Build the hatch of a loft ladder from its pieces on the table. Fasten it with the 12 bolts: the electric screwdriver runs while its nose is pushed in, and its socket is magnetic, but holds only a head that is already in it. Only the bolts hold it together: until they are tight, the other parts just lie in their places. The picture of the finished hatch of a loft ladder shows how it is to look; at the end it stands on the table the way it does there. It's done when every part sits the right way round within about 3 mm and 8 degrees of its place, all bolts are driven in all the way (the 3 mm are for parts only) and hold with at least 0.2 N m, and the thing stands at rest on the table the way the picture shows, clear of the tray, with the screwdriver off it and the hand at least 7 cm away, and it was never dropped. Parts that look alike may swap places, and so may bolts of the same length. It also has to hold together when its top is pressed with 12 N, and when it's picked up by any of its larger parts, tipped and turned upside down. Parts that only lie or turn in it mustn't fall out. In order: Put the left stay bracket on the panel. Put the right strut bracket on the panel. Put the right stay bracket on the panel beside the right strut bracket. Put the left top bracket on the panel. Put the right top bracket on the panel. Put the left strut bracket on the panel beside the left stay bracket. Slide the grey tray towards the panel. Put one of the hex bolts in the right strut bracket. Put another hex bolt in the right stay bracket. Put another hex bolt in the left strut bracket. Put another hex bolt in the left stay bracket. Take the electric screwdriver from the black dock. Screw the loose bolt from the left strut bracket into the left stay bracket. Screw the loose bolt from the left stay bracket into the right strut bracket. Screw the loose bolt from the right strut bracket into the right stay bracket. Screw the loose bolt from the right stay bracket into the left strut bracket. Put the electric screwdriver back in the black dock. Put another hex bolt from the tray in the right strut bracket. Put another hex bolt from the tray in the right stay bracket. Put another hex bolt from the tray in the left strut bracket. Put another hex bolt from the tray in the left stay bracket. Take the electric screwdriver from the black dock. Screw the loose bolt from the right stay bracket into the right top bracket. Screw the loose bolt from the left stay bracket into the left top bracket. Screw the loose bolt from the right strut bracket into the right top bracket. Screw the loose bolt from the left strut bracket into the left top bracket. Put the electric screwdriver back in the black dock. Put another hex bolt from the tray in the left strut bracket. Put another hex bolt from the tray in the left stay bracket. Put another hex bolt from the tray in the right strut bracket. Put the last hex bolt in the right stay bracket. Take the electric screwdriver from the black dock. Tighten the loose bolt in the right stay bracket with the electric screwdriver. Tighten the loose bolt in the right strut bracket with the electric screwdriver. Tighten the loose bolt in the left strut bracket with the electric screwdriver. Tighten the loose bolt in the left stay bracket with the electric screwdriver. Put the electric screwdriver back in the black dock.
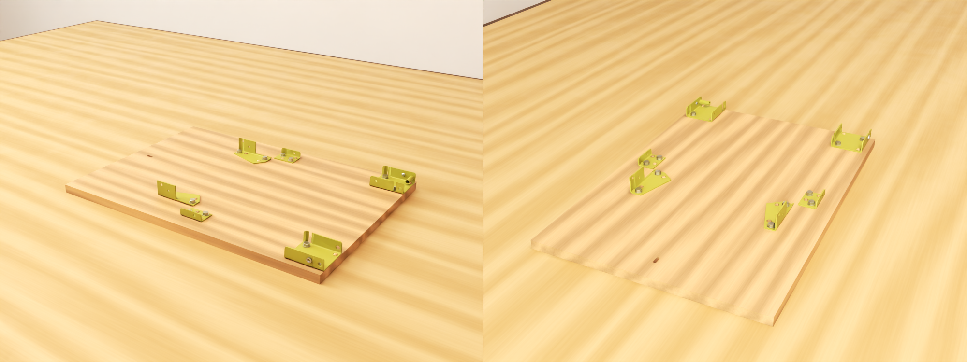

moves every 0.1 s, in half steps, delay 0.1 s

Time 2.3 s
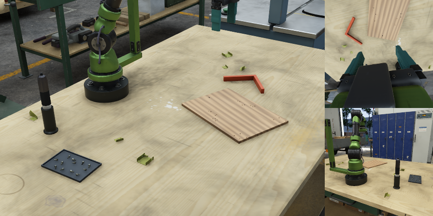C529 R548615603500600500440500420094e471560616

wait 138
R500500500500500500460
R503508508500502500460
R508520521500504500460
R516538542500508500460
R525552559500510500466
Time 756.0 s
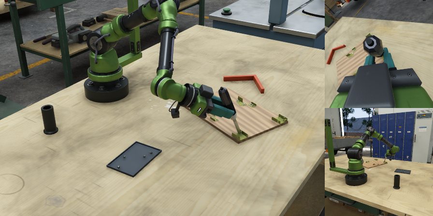C529 R546659533588545517508521403028e498590588

R499494499
R499490499499500504500
R501484501497500506500
R504478501493500507500
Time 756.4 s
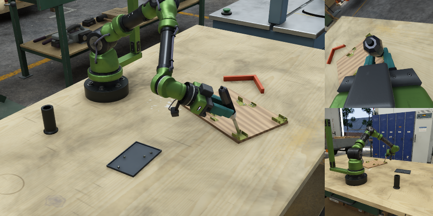C529 R546658533587547517508521402028e498590589

R509478505492498512500
R515486514493492510500
R525490526495482506500e508502515
R540488545493468510500
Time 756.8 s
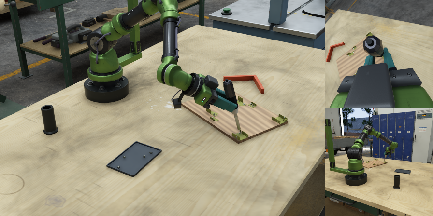C529 R548654535582554518511516402028e498587593

R552486562489456515500
R558486573485452516500
R559488580483452515500e517506532
R557490586482452513500
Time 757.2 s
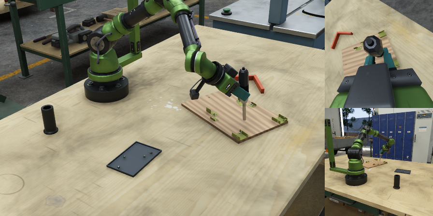C529 R560652550566565537541510409028e500587597

R552494587481454515500
R547498588479456513500
R541502591479456513500e518512545
R535504591476458513500
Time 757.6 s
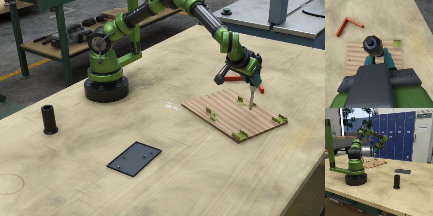C529 R571651569543578545569504428028e504589605

R530504588476460511500
R524504577480466509500
R519504559486474506500
R511504535492484503500
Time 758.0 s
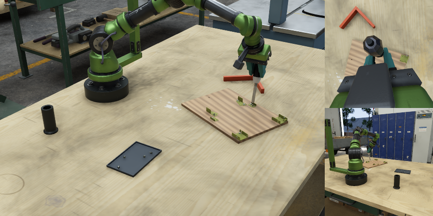C529 R577652587524588541586500449028e507591615

R505502515
R502500504500498500500
hold
hold
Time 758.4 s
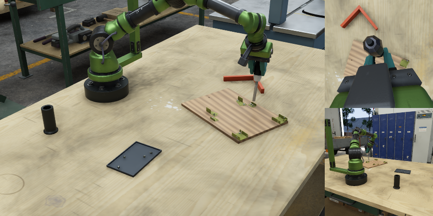C529 R578653590521589540589500454028e507591618

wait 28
R499500499
R497504497
R498506496e504508504
R498508496
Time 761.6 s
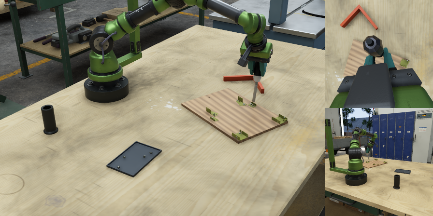C529 R577654590521589540589500454028e507591617

R497508497
R497506497
R499504499
R501504499499500501500
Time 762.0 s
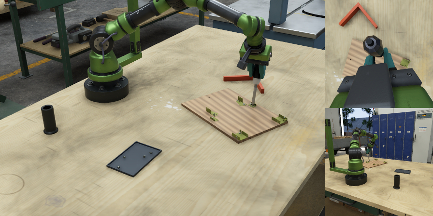C529 R577655589521589540589500454028e508593618

R500504500
R500502500
hold
R501502501
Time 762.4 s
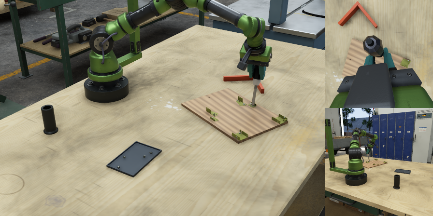C529 R577656589520590539589500454028e508593618

R500502503
R500502503
hold
R501500501
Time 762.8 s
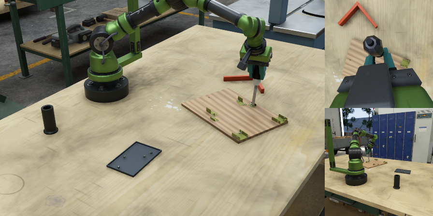C529 R577657590520590539589500454028e508593618

hold
hold
hold
hold
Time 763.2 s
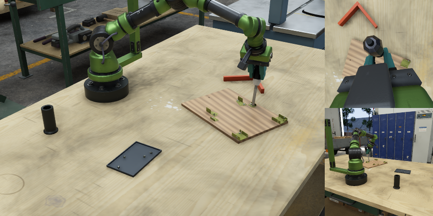C529 R577657590520590539589500454028e509593618

hold
hold
hold
hold
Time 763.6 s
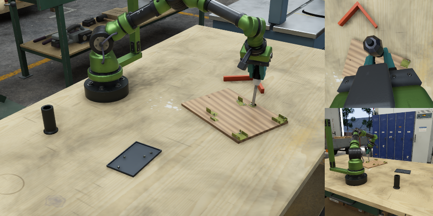C529 R577657590520590539589500454028e509593618

hold
R504502504497500503500
R510504512488502510500
R515508519481502515500
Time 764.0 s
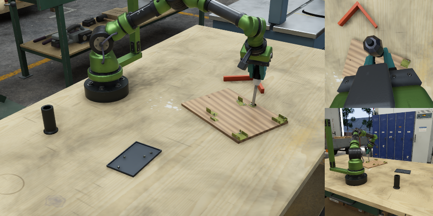C529 R578657590519590538589501454028e509594619

R518512522476500516500
R515514522476500516500
R513516518479500513500
R510514515482500510500
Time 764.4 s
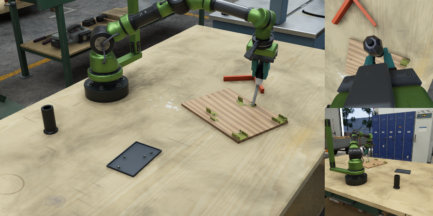C529 R581659594507598521588504453028e511599624

R507510512486500509500
R504506507493500504500
R501502501501500499500
R497498494507500496500
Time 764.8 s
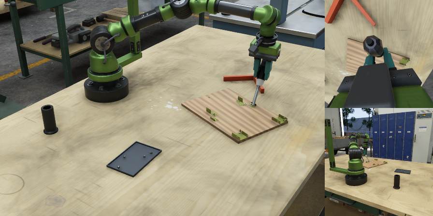C529 R583661597500600509588505452028e513603626

R495494490514500491500
R494492489514500491500
R496492493512500493500
R497492497
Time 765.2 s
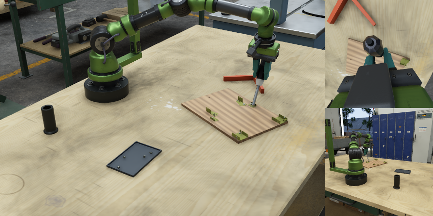C529 R582660595504599516588504452028e512600625

R501492501504500498500
R502492504
R502494504501500499500
R502492504
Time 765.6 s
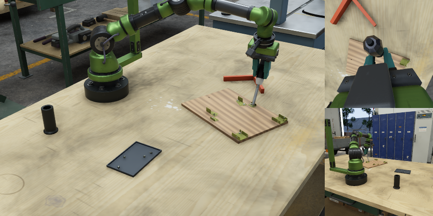C529 R581659595506598519588504453028e512599624

R502490504
R504488504
R504488504
R503488503
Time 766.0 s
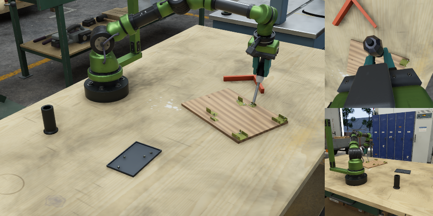C529 R582657596506598520588504453028e511598624

R502488504e502504504
R500490503
hold
hold
